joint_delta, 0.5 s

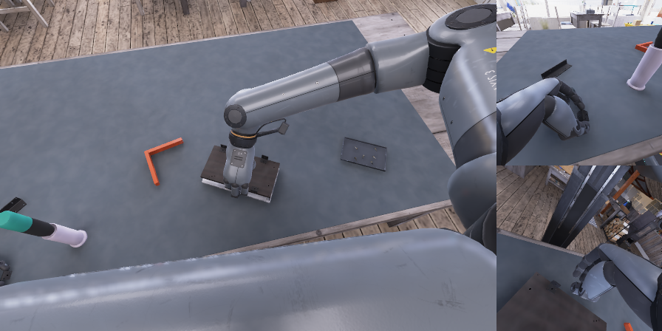R joints 77 44 -96 110 117 -61 -92, 352 -26 109, 0 0 -100, -93 37 0, 10, tips 17 33 123, 25 60 124, 6 60 124, -13 41 66. L joints -18 48 37 49 96 -80 -48, 213 647 13, 1 -57 -82, -98 -16 11, 13, tips 17 -25 123, 25 -65 124, 6 -44 73, -13 -40 65. Torso joints 718. Base. Camera 113 -8 692, 45 -6 -89, -12 -99 0

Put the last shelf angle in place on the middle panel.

R500499500500500500501501t500500500i500500500m500500500r500500500 L504501499493500500496502t499500501i500497502m500500502r500500502 B500500500
